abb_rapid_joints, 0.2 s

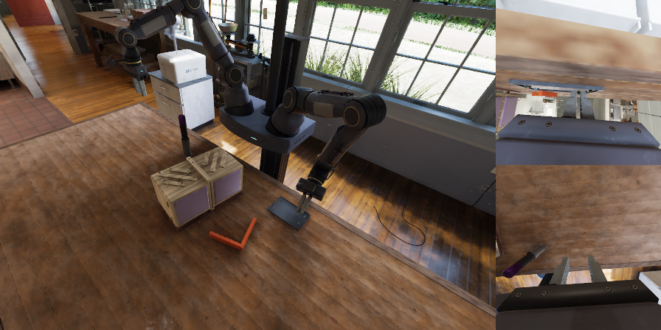R joints 20 18 3 86 -21 71 -11, 453 -399 291, 0 0 -100, 0 -100 0, 36. L joints 57 55 -18 127 -54 -76 165, 325 432 23, 86 10 -51, -10 99 2, 6. Torso joints 535. Base. Camera 900 605 725, -59 -47 -65, -65 76 5
T_ROB_R: MoveAbsJ [19.9,18.3,3.4,85.7,-21.3,71.2,-10.8], vmax, fine, tool0;
T_ROB_R: g_MoveTo 36.0;
T_ROB_L: MoveAbsJ [57.4,54.7,-18.2,127.5,-54.3,-75.9,165.4], vmax, fine, tool0;
T_ROB_L: g_MoveTo 6.2;
Set_torso [535.3];
Set_base [0.0,0.0,0.0];

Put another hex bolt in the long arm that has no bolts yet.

T_ROB_R: MoveAbsJ [20.0,18.4,3.4,85.7,-21.3,71.2,-10.9], vmax, fine, tool0;
T_ROB_L: MoveAbsJ [51.5,48.4,-19.3,133.5,-49.6,-72.5,157.6], vmax, fine, tool0;
T_ROB_L: g_MoveTo 0.2;
Set_base [0.0,-0.2,0.0];
